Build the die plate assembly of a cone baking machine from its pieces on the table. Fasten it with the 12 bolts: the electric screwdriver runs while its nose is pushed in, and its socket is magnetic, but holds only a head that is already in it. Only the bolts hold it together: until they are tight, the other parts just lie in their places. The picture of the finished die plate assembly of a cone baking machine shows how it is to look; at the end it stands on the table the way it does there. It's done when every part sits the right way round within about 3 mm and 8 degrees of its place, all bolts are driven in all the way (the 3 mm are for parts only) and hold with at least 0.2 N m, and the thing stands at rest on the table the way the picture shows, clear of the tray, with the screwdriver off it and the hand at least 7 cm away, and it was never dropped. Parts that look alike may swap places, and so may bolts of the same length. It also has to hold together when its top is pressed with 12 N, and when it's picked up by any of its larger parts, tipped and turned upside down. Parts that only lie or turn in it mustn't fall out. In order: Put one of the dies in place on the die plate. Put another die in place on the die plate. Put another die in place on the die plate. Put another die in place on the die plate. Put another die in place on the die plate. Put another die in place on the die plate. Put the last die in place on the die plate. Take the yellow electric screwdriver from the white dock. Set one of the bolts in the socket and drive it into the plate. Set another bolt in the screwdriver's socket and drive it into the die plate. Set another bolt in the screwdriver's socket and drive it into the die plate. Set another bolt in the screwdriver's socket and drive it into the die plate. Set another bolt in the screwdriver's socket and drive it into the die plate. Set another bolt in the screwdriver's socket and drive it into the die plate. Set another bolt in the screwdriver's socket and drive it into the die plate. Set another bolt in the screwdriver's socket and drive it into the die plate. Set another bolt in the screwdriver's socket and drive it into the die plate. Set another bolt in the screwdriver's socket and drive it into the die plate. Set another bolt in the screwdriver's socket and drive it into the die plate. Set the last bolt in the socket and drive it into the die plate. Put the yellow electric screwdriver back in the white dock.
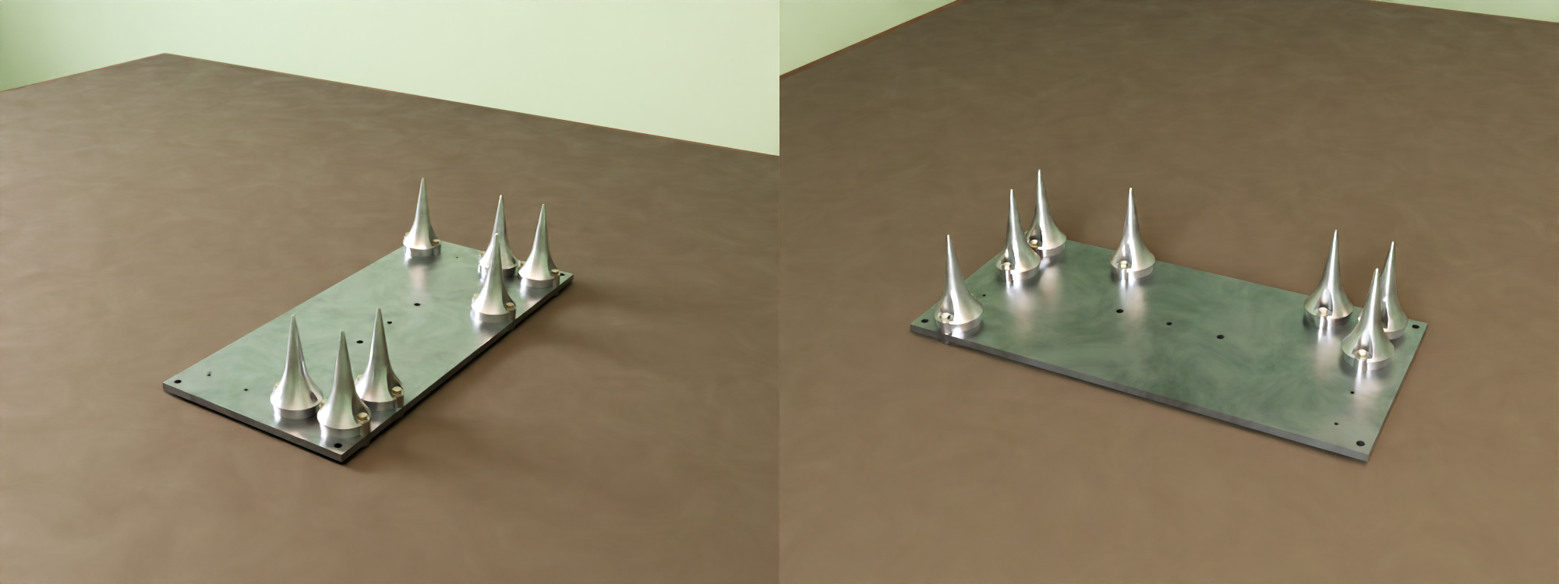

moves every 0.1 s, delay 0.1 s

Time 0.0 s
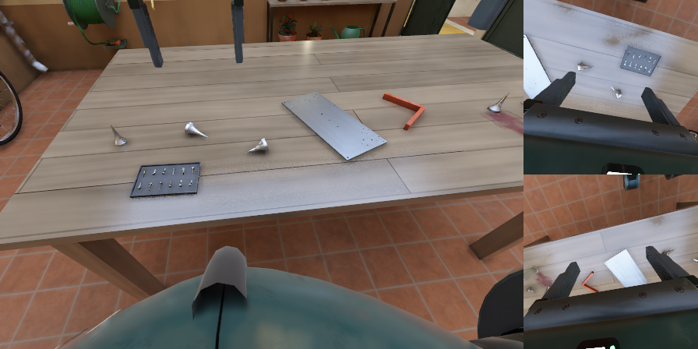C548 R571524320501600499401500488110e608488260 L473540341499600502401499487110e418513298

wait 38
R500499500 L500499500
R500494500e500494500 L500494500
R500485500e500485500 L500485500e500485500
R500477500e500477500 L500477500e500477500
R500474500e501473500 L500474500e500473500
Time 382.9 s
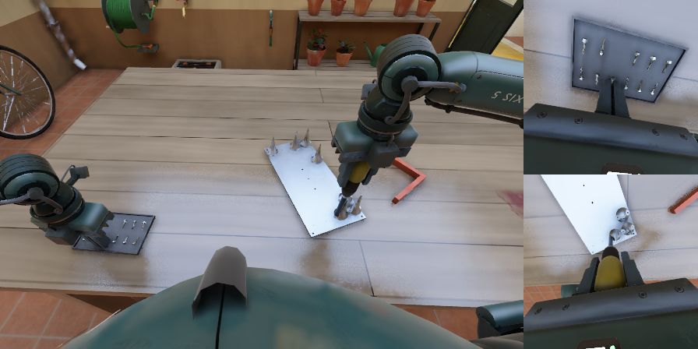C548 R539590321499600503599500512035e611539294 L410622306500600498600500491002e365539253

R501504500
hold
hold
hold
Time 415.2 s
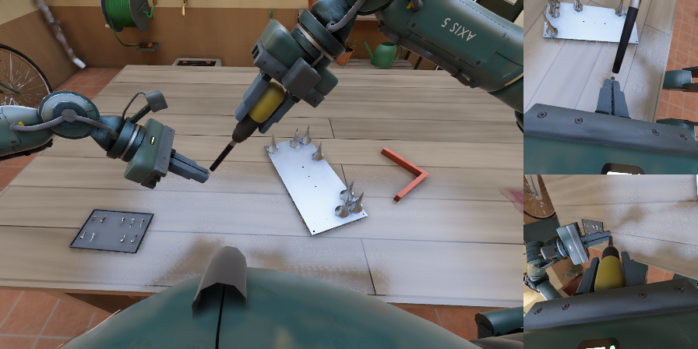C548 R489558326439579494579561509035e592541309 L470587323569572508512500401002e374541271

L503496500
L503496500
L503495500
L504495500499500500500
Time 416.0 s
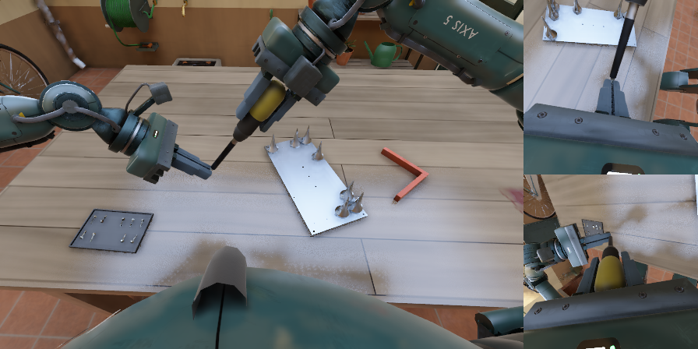C548 R490557326439579494579561509035e592541309 L472584323568573507512499401001e375540273

L505493500
L504495500501500499500
L503496500
L502498500
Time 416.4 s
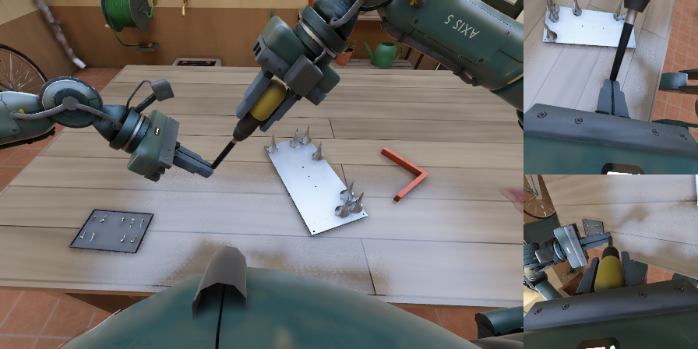C548 R490557326439579493578561509035e592541309 L473583323568573508513499401001e375539273

L501499500
L500499500
hold
L501499500
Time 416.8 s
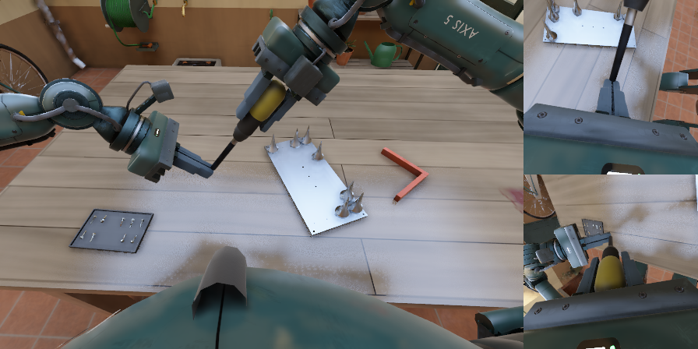C548 R490557326439579493579561509035e592541309 L472584323568573508512499401001e375540273

L501499500
L500500500
L500500500
L500500500
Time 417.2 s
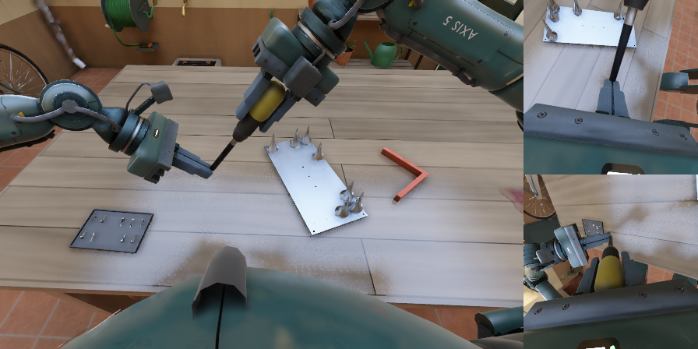C548 R490558326439579493578561509035e592541309 L472584323568573508512499401001e375540273

L500500500
hold
hold
hold
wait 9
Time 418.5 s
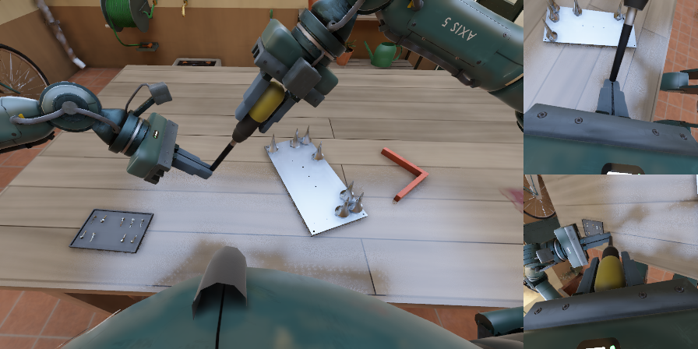C548 R489558326439579494579561509035e592541309 L472584323568572508512499401001e375540272

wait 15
L500500500500500500514
L500500500500500500508
hold
hold
R502498500 L498501499
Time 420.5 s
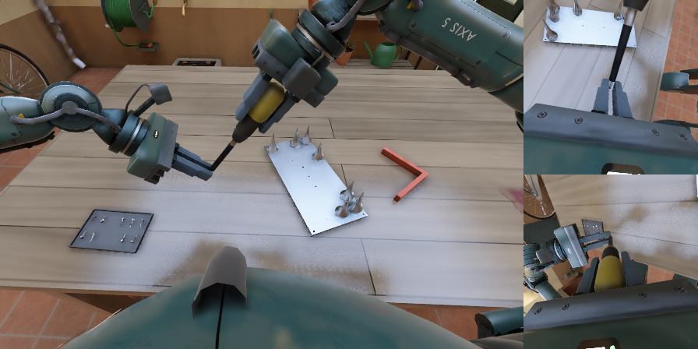C548 R489558326439579494579561509035e592541309 L472584323568572508512499401008e375540272

R505495501 L495502499499499500500
R513493502501500498500 L488504498497497502500
R524493504501500495500 L480508497493493505500
R536496505501500491500 L473513495489489507500e493491489
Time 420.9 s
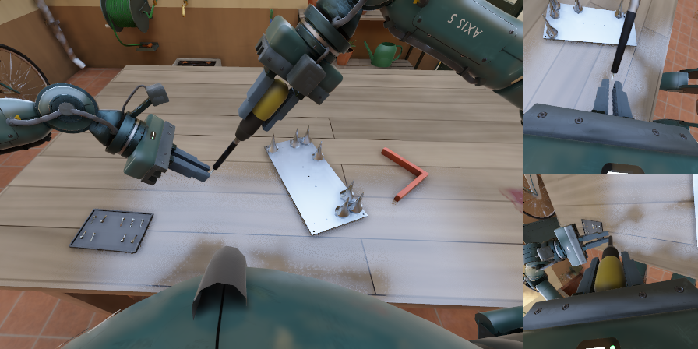C548 R492557326440580494579560509035e594541309 L470585323568573508514498401008e374540271

R546499507502500487500 L468517493485484510500
R553502507503500483500 L464520492484480512500
R557505508503500481500 L462521492483478514500
R558506508503501481500 L462520492483477514500
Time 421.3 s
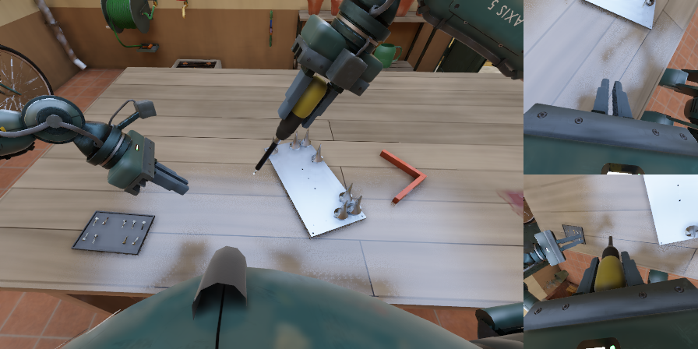C548 R510559329455589496589545511035e600538304 L457594320556583507537483409008e371539266

R559507508502501481500 L463519493485475515500
R558508508502500481500 L464520493486474515500
R555508508502500482500 L464519493488474515500
R547512507502500484500e513494485 L463520492490474515500
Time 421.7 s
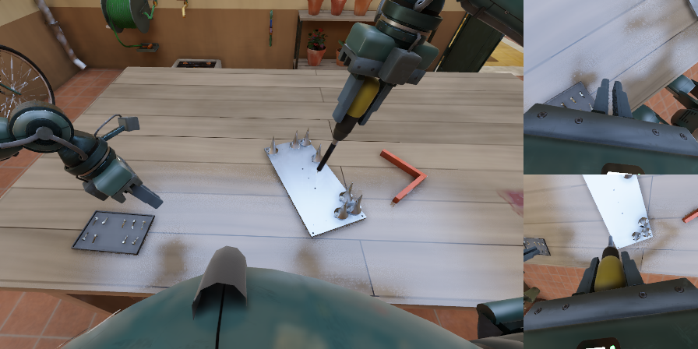C548 R534563332481598500597519511035e607536298 L442602317535594503570476433008e369537263

R536517506502500488500 L463519492491473515500e499496496
R523522504502500492500 L464519492492473515500
R511527502501500496500 L467517494495475514500
R503530501 L473519494496480512500
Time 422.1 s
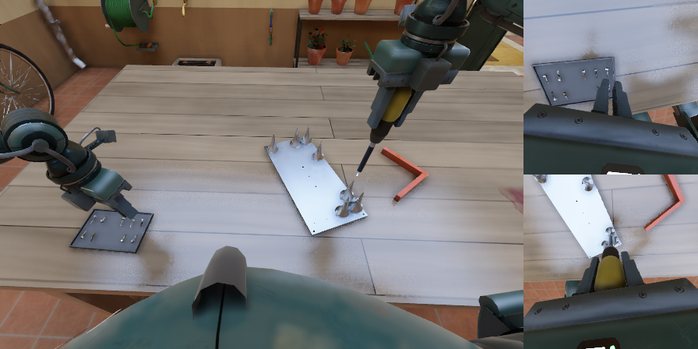C548 R550568334498600503599501512035e612533292 L426608315514599500594487468008e368534261

R500526500 L480517496498485509500
R500521499 L488514498499490506500
R500514499 L494511499
R500507500 L498507500
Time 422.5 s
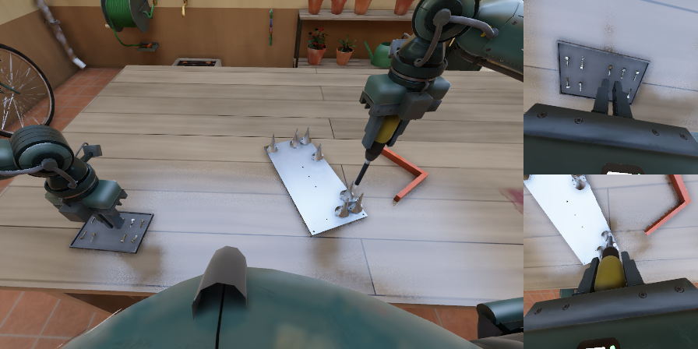C548 R551580334500600503599500512035e613537291 L418615313501600498600499491008e368536261

R500502501
hold
hold
hold
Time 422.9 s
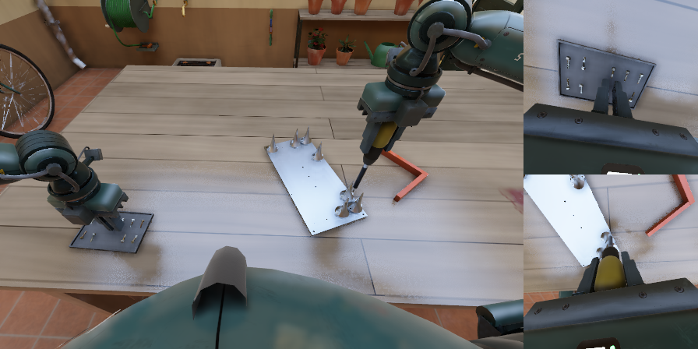C548 R551582335500600503599500511035e613538291 L417617313500600498600500491008e369536261

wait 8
R500500500
R499501500
R499502499
R499502499
R500502499
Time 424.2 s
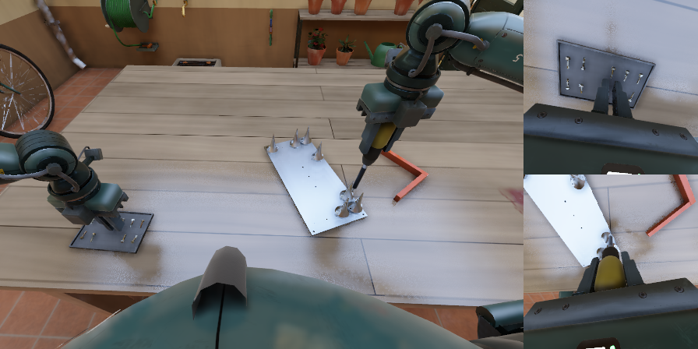C548 R551582335500600503599500512035e613538291 L417617313500600498600500491008e369536261

R500502500
R500502500
R500503500
R500503499
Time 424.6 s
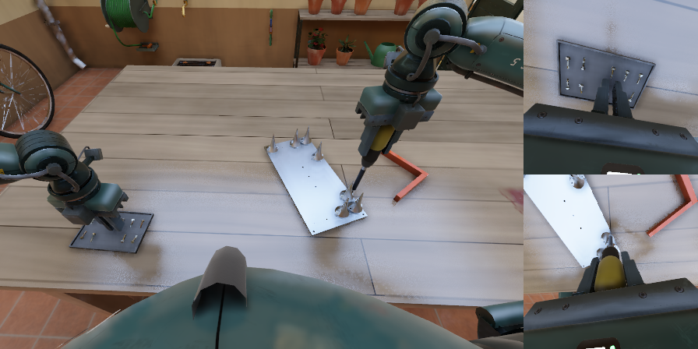C548 R551584334500600503599500511035e613539291 L417617313500600498600500491008e369536261

R501504500
R501505500
R500503500
R500501500
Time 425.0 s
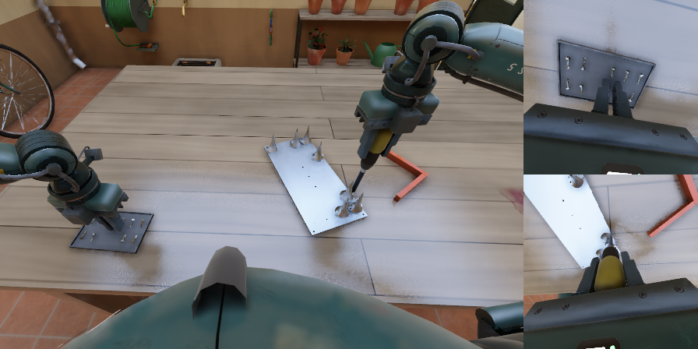C548 R551586334499600502599501511035e614540290 L417617313500600498600500491008e369536261

R500500500500500499500
hold
hold
hold
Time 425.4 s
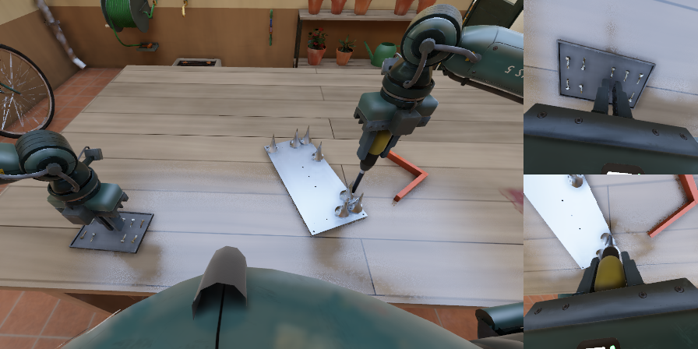C548 R551586334500600502599500511035e614540291 L417617313500600498600500491008e369536261

hold
hold
hold
R500501500
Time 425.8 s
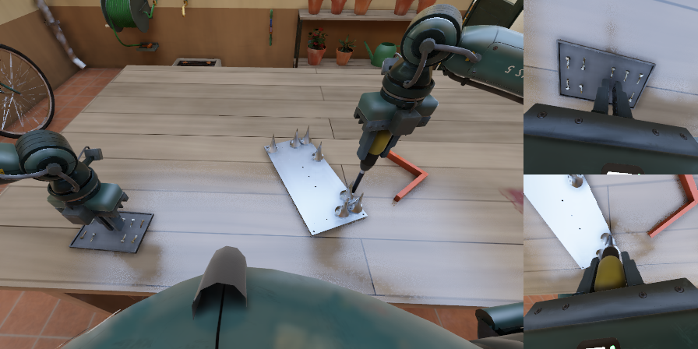C548 R551586334500600502599500511035e614540291 L417617313500600498600500491008e369536261

R500502500
R500503500
R501503500
R501504500
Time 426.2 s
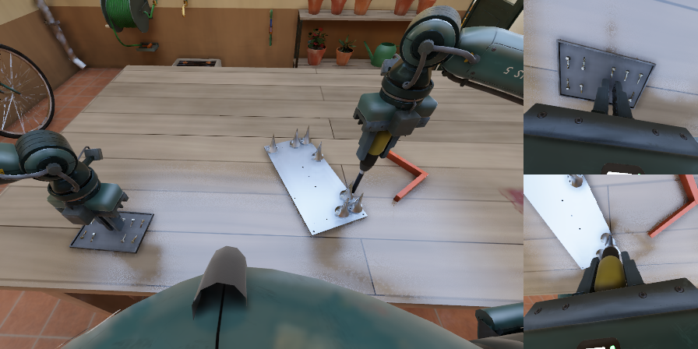C548 R551586334500600502599500511035e614540291 L417617313500600498600500491008e369536261

hold
R501504500
hold
R501504501
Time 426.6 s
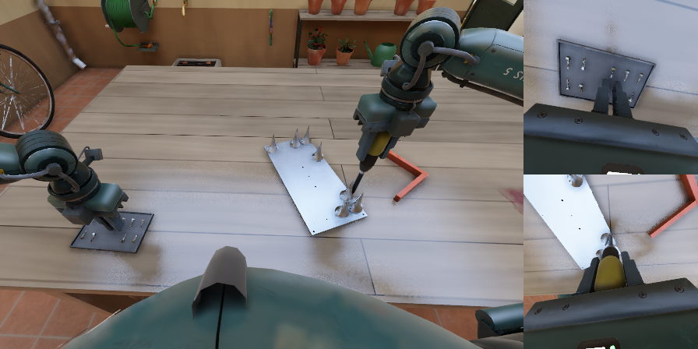C548 R551587335499600502599500511035e614540291 L417617313500600498600500491008e369536261

hold
R501504500
hold
R501504500
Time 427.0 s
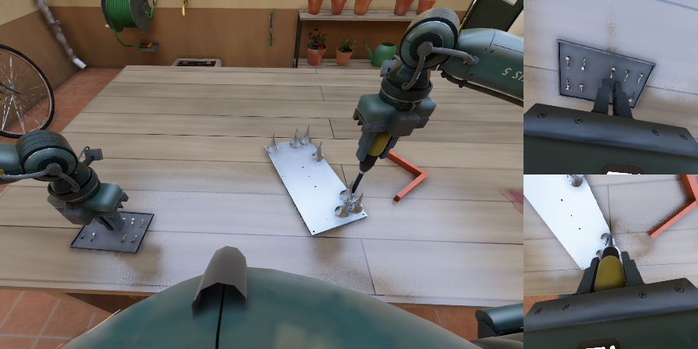C548 R551587335499600502599500511035e614540291 L417617313500600498600500491008e369536261

hold
hold
Re499513501
R501504500
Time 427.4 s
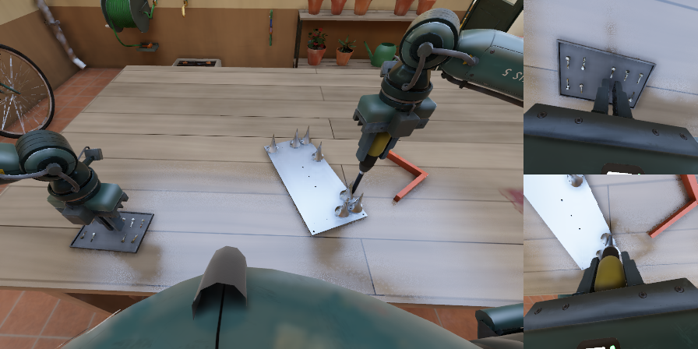C548 R551587335499600502599500511035e614540291 L417617313500600498600500491008e369536261

R501505500
R501503500
hold
hold
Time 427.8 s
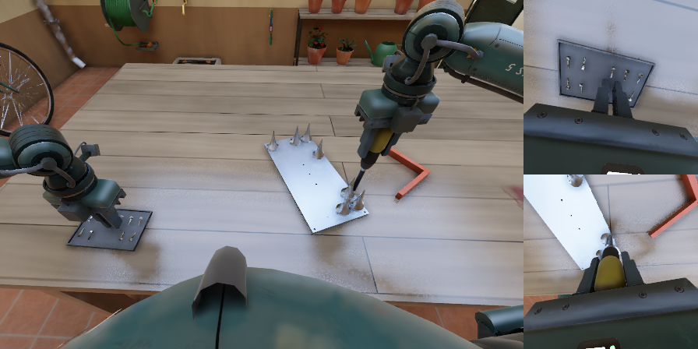C548 R551585335499600503599500512035e613541291 L417614313500600498600500491008e368536261

hold
R501505500 L500501501
L500501503
L500502505
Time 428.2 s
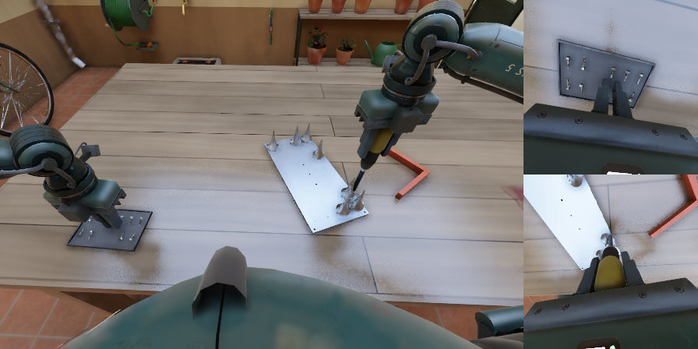C548 R551585335499600503599500512035e614541291 L417615313500600498600500491008e369536261

L500503505
L500504505
R501505501 L500504505
L500504504500500501500
